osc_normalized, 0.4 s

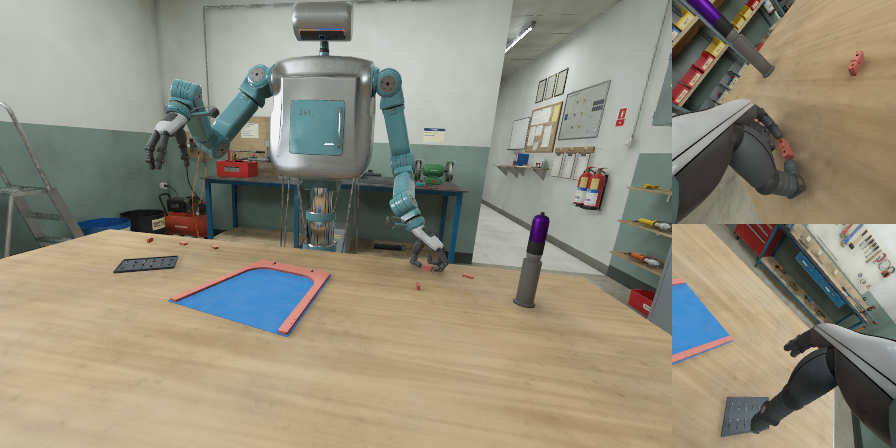R 483 -308 296, 0 0 -100, 100 0 0, 96, tips 15 -12 123, 21 106 124, 4 106 125. L 301 415 -1, 1 2 -100, -46 -89 -2, 23, tips 17 -20 106, 17 -73 107, 6 -43 74. Base. Camera 1230 280 353, -96 -17 -24, -18 98 4

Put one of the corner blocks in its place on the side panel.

[0.000, 0.000, 0.000, 0.000, 0.000, 0.000, -1.00, 0.000, 0.000, 0.000, 0.000, 0.000, 0.000, 0.000, 0.000, 0.000, 0.000, 0.000, 0.000, 0.000, 0.000, 0.000, 0.73, 0.000, -0.022, 0.000, 0.000, 0.024, 0.001, 0.000, 0.000, 0.000, 0.000, 0.000, 0.000]
